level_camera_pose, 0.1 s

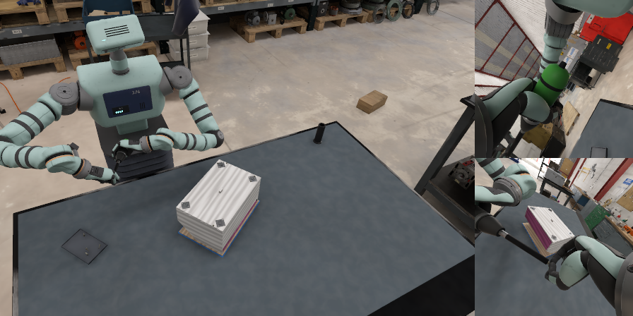R -394 853 748, 0 96 27, 100 0 0, 0, tips 15 34 90, 16 45 91, 6 38 53. L -422 885 904, -62 73 -31, 76 65 2, 0, tips 13 -35 102, 18 -40 104, 4 -37 101. Base. Camera 1151, 4 69 72, 100 -5 0
R402713437500596527600500500000t500500500i500500500m500500500 L395721476438573469576565502000t500500500i500500500m500500500 B500500500

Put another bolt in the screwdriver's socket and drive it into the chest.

Rt501505497i501496497 L395721476439573469576565502000t506481491i498520488m500501499
